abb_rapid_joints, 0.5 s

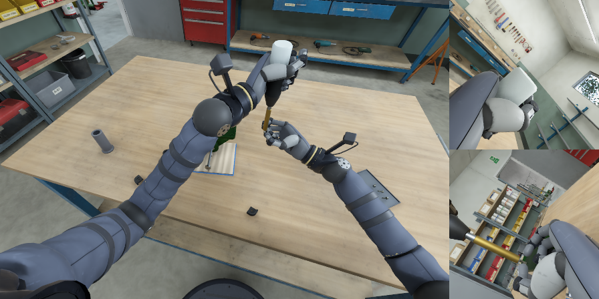R joints 21 33 -32 98 134 -32 7, 523 -44 253, -19 96 20, 98 20 0, 5, tips 17 33 107, 18 62 108, 6 44 73, -10 41 61, -21 40 58. L joints 36 5 -36 116 20 -39 96, 527 -112 442, 12 -99 9, -97 -13 -19, 0, tips 35 -61 104, 20 -36 74, 5 -35 74, -9 -30 72, -21 -28 70. Torso joints 691. Base. Head 7 50. Camera 127 9 638, 64 8 -77, 12 -99 0
T_ROB_R: MoveAbsJ [20.5,33.1,-31.6,97.8,134.0,-32.4,6.8], vmax, fine, tool0;
T_ROB_R: g_MoveTo 5.1;
T_ROB_R: Set_thumb [17.2,32.7,106.6];
T_ROB_R: Set_index [17.8,61.9,108.4];
T_ROB_R: Set_middle [6.4,43.7,72.6];
T_ROB_R: Set_ring [-9.8,40.8,61.3];
T_ROB_R: Set_little [-21.2,39.7,57.9];
T_ROB_L: MoveAbsJ [35.6,5.3,-35.6,116.1,20.2,-38.7,95.7], vmax, fine, tool0;
T_ROB_L: g_MoveTo 0.0;
T_ROB_L: Set_thumb [35.4,-61.1,104.0];
T_ROB_L: Set_index [19.8,-35.5,74.5];
T_ROB_L: Set_middle [5.5,-34.6,74.4];
T_ROB_L: Set_ring [-8.9,-30.2,71.9];
T_ROB_L: Set_little [-21.0,-27.7,70.0];
Set_torso [690.7];
Set_base [0.0,0.0,0.0];
Set_head [7.0,50.0];

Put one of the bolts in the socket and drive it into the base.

T_ROB_R: MoveAbsJ [18.8,32.4,-29.3,94.0,135.2,-36.8,3.3], vmax, fine, tool0;
T_ROB_R: g_MoveTo 6.4;
T_ROB_R: Set_thumb [17.2,31.7,106.6];
T_ROB_R: Set_index [17.8,62.9,108.4];
T_ROB_R: Set_middle [6.6,44.1,73.6];
T_ROB_R: Set_ring [-9.8,40.8,64.7];
T_ROB_R: Set_little [-21.3,38.8,59.0];
T_ROB_L: MoveAbsJ [36.9,8.3,-36.3,117.0,19.1,-38.8,99.2], vmax, fine, tool0;
T_ROB_L: Set_thumb [34.2,-72.8,96.6];
T_ROB_L: Set_index [19.8,-44.5,52.2];
T_ROB_L: Set_middle [4.6,-43.4,50.8];
T_ROB_L: Set_ring [-9.2,-41.6,46.9];
T_ROB_L: Set_little [-21.4,-38.2,45.1];
